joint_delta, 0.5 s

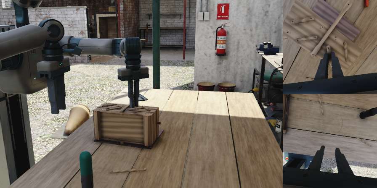R joints 101 75 -82 118 -79 105 -136, 467 -450 1029, 0 0 -100, 0 -100 0, 36. L joints 89 -1 -82 70 -94 98 20, 640 -107 946, 0 2 -100, 77 63 1, 11. Torso joints 651. Base. Camera 962 -1292 1329, -23 94 -26, 97 23 -2

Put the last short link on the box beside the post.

R500501500500500500499500 L493501497504495491503498 B500500500
